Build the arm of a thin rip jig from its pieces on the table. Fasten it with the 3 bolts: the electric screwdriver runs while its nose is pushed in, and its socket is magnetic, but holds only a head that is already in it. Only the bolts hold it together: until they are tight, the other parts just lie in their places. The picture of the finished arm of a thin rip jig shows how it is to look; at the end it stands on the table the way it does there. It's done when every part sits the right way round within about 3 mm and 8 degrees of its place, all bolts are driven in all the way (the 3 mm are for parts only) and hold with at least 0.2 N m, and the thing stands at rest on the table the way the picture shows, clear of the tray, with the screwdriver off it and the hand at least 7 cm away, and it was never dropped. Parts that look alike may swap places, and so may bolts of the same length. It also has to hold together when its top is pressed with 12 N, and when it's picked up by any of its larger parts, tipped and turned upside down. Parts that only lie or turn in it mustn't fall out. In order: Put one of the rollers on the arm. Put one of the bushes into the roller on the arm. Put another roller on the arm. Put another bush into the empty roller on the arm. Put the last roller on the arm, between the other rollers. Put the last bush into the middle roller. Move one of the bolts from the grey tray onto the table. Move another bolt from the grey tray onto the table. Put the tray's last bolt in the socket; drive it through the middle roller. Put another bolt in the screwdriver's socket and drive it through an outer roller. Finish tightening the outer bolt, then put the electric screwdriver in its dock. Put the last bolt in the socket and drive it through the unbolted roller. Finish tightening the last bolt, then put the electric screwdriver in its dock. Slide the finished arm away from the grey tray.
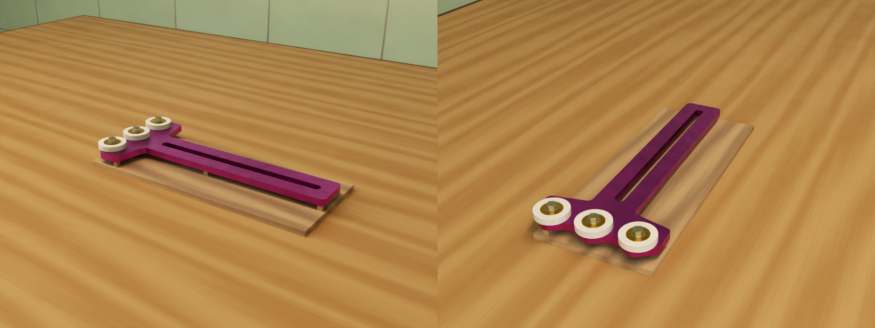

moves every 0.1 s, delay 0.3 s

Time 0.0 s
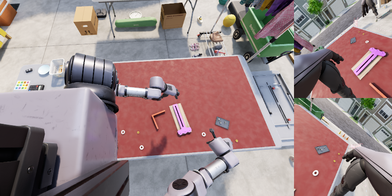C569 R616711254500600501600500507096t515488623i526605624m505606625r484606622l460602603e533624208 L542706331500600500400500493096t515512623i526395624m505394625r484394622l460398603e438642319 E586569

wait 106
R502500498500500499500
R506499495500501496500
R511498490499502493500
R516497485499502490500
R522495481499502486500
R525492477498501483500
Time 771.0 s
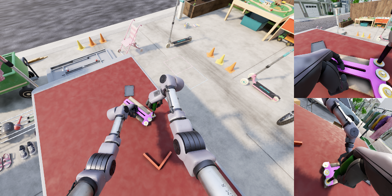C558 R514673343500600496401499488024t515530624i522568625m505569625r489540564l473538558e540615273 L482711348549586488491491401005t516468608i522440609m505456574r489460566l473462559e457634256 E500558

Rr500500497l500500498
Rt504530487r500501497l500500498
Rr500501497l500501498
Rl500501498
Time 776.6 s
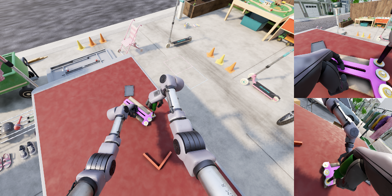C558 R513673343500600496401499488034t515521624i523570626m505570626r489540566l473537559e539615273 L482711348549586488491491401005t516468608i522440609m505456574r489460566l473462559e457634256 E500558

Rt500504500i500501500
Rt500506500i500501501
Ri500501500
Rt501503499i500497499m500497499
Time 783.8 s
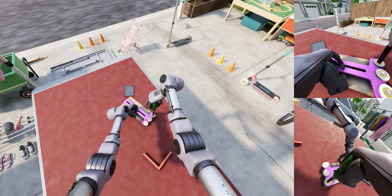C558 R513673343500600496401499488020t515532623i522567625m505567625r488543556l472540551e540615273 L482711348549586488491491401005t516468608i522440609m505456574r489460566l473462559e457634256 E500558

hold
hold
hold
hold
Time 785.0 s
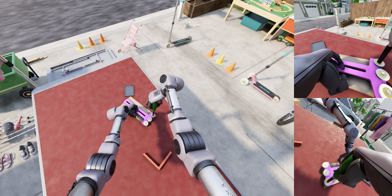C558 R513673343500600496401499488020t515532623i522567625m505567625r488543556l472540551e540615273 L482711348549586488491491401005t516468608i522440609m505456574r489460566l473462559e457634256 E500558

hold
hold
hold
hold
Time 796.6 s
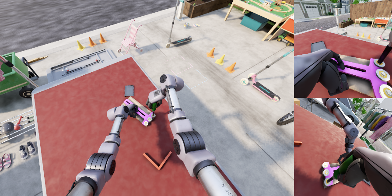C558 R513673343500600496401499488020t515532624i522566625m505567625r488543556l472540551e540615273 L482711348549586488491492401005t516468608i522439609m505456574r489460566l473462559e457634256 E500558

hold
hold
Li501493504
hold
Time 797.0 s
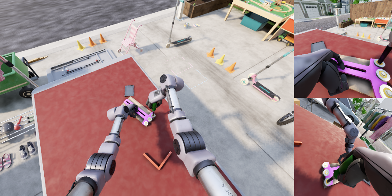C558 R513673343500600496401499488020t515532624i522566625m505567625r488543556l472540551e540615273 L482711348549586488491492401005t516468608i522439610m505456574r489460566l473462559e457634256 E500558

Rt505529487
hold
hold
hold
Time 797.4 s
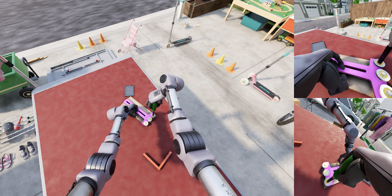C558 R513673343500600496401499488020t515532624i522566625m505567625r488543556l472540551e540615273 L482711348549586488491492401005t516468608i522439610m505456574r489460566l473462559e457634256 E500558

hold
hold
hold
hold
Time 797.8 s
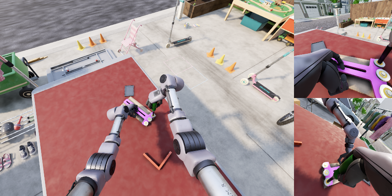C558 R513673343500600496401499488019t515532624i522567625m505567625r488543556l472540551e540615273 L482711348549586488491492401005t516468608i522439610m505456574r489460566l473462559e457634256 E500558

hold
hold
hold
hold
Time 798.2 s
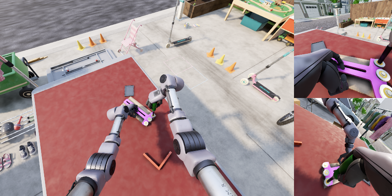C558 R513673343500600496401499488019t515532624i522567625m505567625r488543556l472540551e540615273 L482711348549586488491492401005t516468608i522439610m505456574r489460566l473462559e457634256 E500558

hold
hold
hold
hold
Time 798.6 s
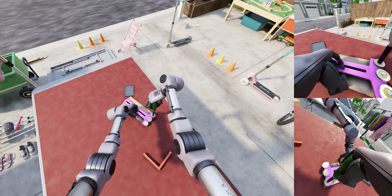C558 R513673343500600496401499488019t515532624i522567625m505567625r488543556l472540551e540615273 L482711348549586488491492401005t516468608i522439610m505456574r489460566l473462559e457634256 E500558

hold
hold
hold
hold
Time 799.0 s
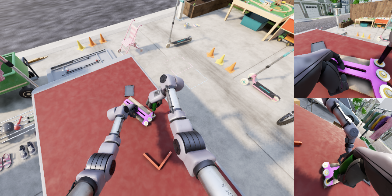C558 R513673343500600496401499488019t515532624i522567625m505567625r488543556l472540551e540615273 L482711348549586488491492401005t516468608i522439610m505456574r489460566l473462559e457634256 E500558

Li501494503
hold
hold
hold
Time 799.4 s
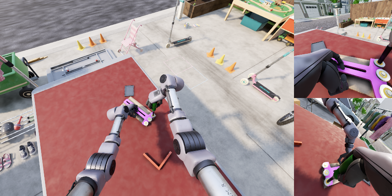C558 R513673343500600496401499488019t515532624i522567625m505567625r488543556l472540551e540615273 L482711348549586488491492401005t516468608i522439610m505456574r489460566l473462559e457634256 E500558

hold
hold
hold
hold
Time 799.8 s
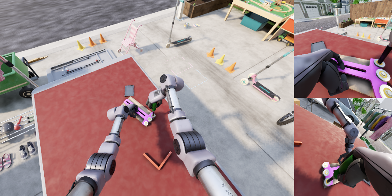C558 R513673343500600496401499488019t515532624i522567625m505567625r488543556l472540551e540615273 L482711348549586488491492401005t516468608i522439610m505456574r489460566l473462559e457634256 E500558

hold
hold
hold
hold
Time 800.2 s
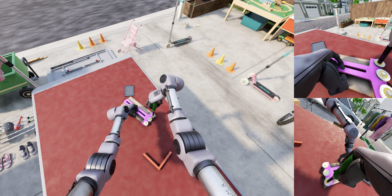C558 R513673343500600496401499488019t515532624i522567625m505567625r488543556l472540551e540615273 L482711348549586488491492401005t516468608i522439610m505456574r489460566l473462559e457634256 E500558

hold
hold
hold
hold
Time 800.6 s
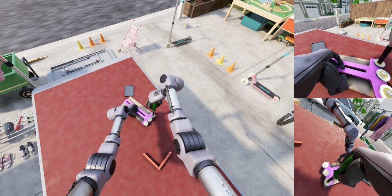C558 R513673343500600496401499488019t515532624i522567625m505567625r488543556l472540551e540615273 L482711348549586488491492401005t516468608i522439610m505456574r489460566l473462559e457634256 E500558

hold
hold
Rt504529488
hold
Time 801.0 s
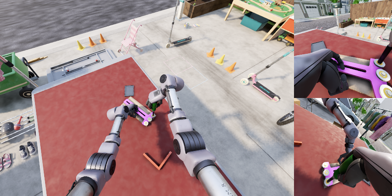C558 R513673343500600496401499488019t515532624i522567625m505567625r488543556l472540551e540615273 L482711348549586488491492401005t516468608i522439610m505456574r489460566l473462559e457634256 E500558

hold
hold
hold
Ri499485495
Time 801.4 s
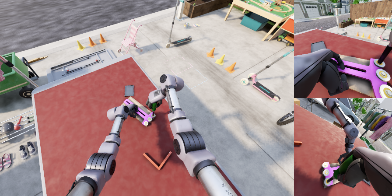C558 R513673343500600496401499488020t515532624i522567625m505567625r488543556l472540551e540615273 L482711348549586488491492401005t516468608i522439610m505456574r489460566l473462559e457634256 E500558

hold
hold
hold
hold
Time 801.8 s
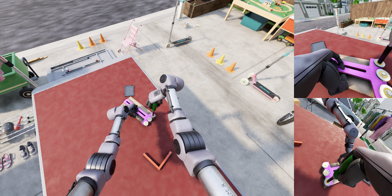C558 R513673343500600496401499488020t515532624i522567625m505567625r488543556l472540551e540615273 L482711348549586488491492401005t516468608i522439610m505456574r489460566l473462559e457634256 E500558

hold
hold
hold
hold
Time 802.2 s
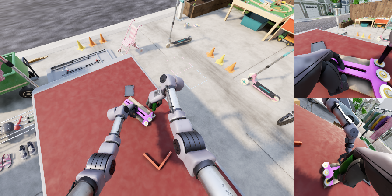C558 R513673343500600496401499488020t515532624i522567625m505567625r488543556l472540551e540615273 L482711348549586488491492401005t516468608i522439610m505456574r489460566l473462559e457634256 E500558

hold
hold
hold
hold
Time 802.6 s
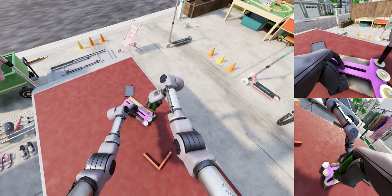C558 R513673343500600496401499488020t515532624i522567625m505567625r488543556l472540551e540615273 L482711348549586488491492401005t516468608i522439610m505456574r489460566l473462559e457634256 E500558

hold
Li501494504
hold
hold
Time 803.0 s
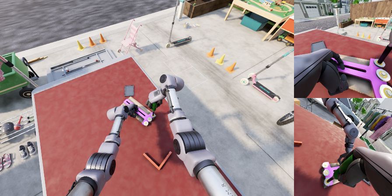C558 R513673343500600496401499488020t515532624i522567625m505567625r488543556l472540551e540615273 L482711348549586488491492401005t516468608i522439610m505456574r489460566l473462559e457634256 E500558

hold
hold
hold
hold
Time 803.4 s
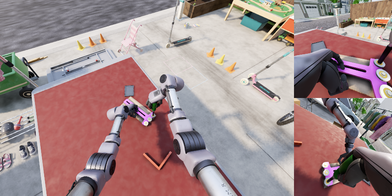C558 R513673343500600496401499488020t515532624i522567625m505567625r488543556l472540551e540615273 L482711348549586488491492401005t516468608i522439610m505456574r489460566l473462559e457634256 E500558

hold
hold
hold
hold
